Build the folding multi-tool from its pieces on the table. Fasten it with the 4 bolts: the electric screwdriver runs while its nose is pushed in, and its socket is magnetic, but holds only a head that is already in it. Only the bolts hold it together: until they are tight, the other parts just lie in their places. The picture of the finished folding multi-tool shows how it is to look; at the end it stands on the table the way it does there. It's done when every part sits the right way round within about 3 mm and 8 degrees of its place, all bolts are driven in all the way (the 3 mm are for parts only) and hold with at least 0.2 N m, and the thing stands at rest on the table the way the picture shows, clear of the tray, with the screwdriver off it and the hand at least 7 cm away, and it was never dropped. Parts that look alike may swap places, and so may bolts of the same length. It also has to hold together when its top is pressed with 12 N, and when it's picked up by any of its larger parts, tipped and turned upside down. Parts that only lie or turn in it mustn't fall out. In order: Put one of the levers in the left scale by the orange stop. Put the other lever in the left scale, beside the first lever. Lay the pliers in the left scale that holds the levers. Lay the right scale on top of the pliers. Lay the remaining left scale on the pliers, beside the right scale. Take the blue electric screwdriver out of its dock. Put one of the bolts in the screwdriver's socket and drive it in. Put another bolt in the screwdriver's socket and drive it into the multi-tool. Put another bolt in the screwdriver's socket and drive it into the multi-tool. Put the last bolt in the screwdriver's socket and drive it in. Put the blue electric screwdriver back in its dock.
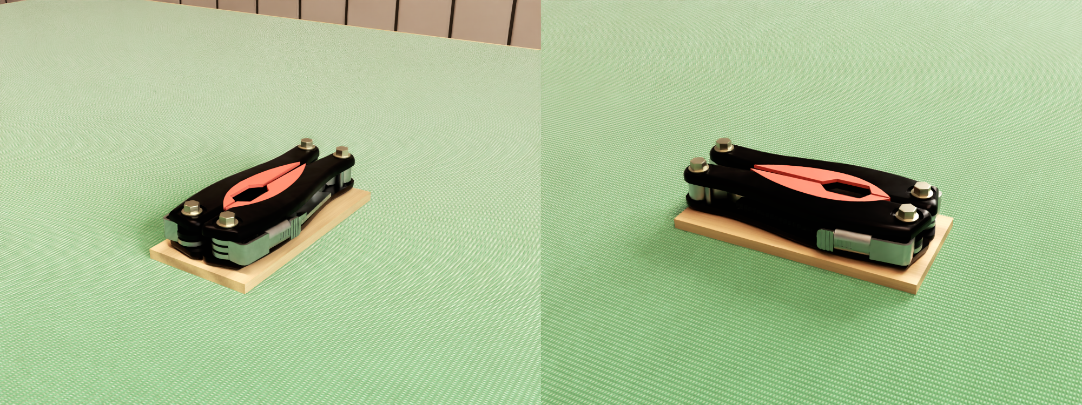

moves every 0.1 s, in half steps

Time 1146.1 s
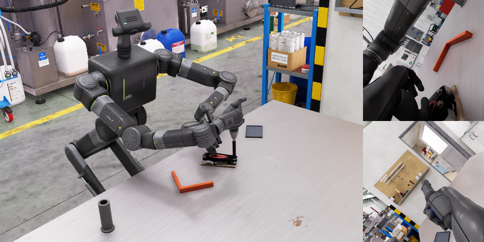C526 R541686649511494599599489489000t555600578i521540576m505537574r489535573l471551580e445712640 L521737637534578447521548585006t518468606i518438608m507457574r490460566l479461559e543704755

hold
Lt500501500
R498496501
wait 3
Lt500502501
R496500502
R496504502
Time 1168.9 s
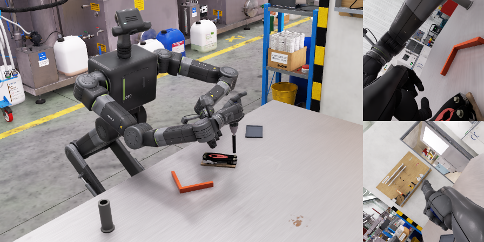C526 R540680649510492599599489489000t555600578i521539575m505537574r489535573l471551580e446711641 L521727637534578447521548585006t518468606i518438608m507457574r490460566l479461559e545698754

L498454501
L499454503
L499460503
L496468502
L496482502
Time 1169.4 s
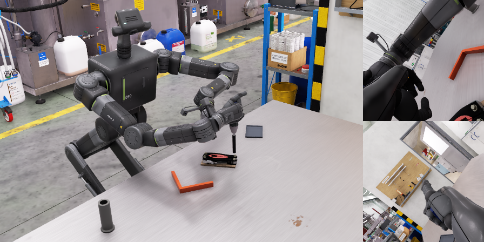C526 R540680649510492599599489489000t555600578i521539575m505537574r489535573l471551580e446711641 L521718637534578447521548585006t518468606i518438608m507457574r490460566l479461559e546692754

hold
hold
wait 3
B500498500
B500491500
B500482500
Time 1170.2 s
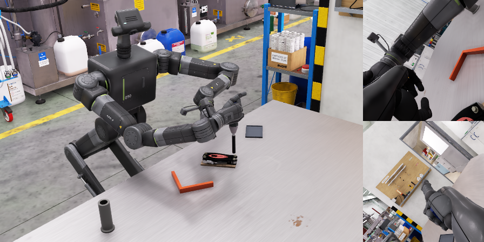C526 R540680649510492599599489489000t555600578i521539575m505537574r489535573l471551580e445711640 L521718636534578447521548585006t518468606i518438608m507457574r490460566l479461559e545691753

B500473500
B500464499
B500456499
B500449499
B500443500
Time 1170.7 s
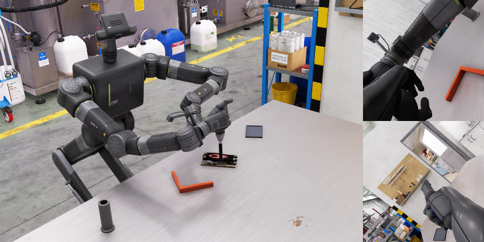C526 R524680632511492599599489488000t555600578i521539575m505537574r489535573l471551580e432711626 L505718620534578447521548585006t518468606i518438608m507457574r490460566l479461559e532691738

B500437499
B500432499
B500430499
B500428499
B500426499
